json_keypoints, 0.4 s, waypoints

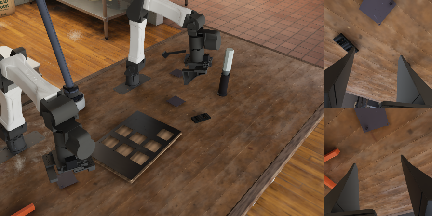R 377 -292 111, 2 -4 -100, 38 93 -3, 75. L 337 359 125, 15 3 -99, -39 92 -3, 75. Camera 1034 -653 883, -51 62 -60, 75 66 4
{"right": {"points": [374.3, -287.0, 231.0, 359.3, -335.9, 112.5, 394.9, -247.8, 109.8]}, "left": {"points": [318.8, 355.8, 243.9, 318.7, 403.1, 123.8, 355.5, 315.6, 126.8]}}

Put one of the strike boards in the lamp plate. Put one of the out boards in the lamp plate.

{"right": {"points": [356.0, -282.1, 221.2, 325.1, -321.0, 102.1, 392.8, -254.4, 100.7]}, "left": {"points": [251.3, 412.2, 234.6, 235.8, 458.3, 115.1, 304.7, 393.1, 118.7]}}
